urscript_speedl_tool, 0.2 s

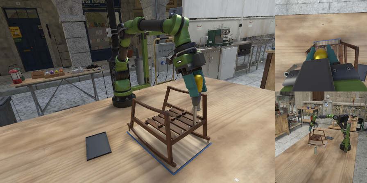R 183 175 432, 23 93 -29, -78 0 -62, 39. Camera 416, -3 35 94, 100 9 0

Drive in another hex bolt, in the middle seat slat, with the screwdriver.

speedl(in_tool([-0.008, 0.001, 0.022, 0.00, 0.00, 0.00]), a=5)
rq_move(177)
